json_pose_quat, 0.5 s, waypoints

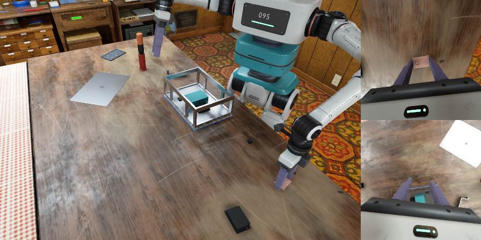R 497 -299 1058, 31 0 -95, -61 -77 -20, 61. L 534 357 772, 0 0 -100, -99 15 0, 55. Base. Camera 1191 421 1522, -58 -49 -65, -64 76 0
{"right": {"position": [0.497, -0.299, 1.058], "rotation": [0.052, -0.928, 0.338, -0.148], "gripper": 0.061}, "left": {"position": [0.534, 0.357, 0.772], "rotation": [0.000, 0.651, -0.759, 0.000], "gripper": 0.055}, "base": [0.000, 0.000, 0.000]}

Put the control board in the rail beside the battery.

{"right": {"position": [0.496, -0.300, 1.057]}, "left": {"position": [0.535, 0.357, 0.783], "rotation": [0.000, 0.647, -0.762, 0.000], "gripper": 0.051}}
